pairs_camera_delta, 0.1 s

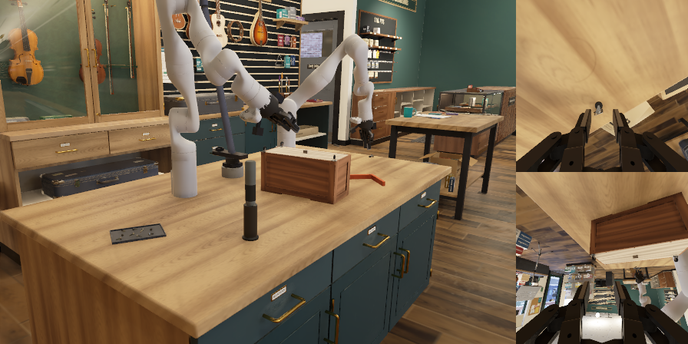R 103 -150 1322, 65 47 60, -58 -20 79, 36. L 603 -151 2240, 15 93 33, -22 -29 93, 32. Camera 464, 1 -97 -24

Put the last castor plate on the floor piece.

R: position x=+0 y=+0 z=+0 | L: position x=+13 y=+4 z=+0 rotation rx=+0.6 ry=-7.2 rz=-6.2 grip=+4
